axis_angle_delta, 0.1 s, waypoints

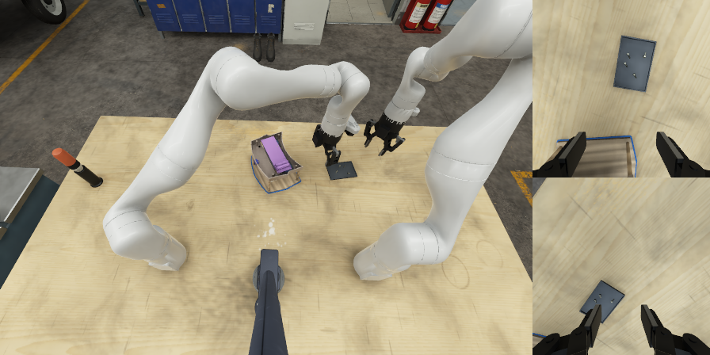R 457 -379 141, -10 6 -99, -69 -72 2, 53. L 426 -185 126, 1 0 -100, -94 -35 -1, 85. Camera -93 3 810, 51 2 -86, 5 -100 0

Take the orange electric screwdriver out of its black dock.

right position: 0.1 2.0 -1.7; rotation: 0.44 0.20 0.87 1.8; gripper: 2.4
left position: -0.4 2.6 0.5; rotation: -0.04 0.08 1.00 2.0
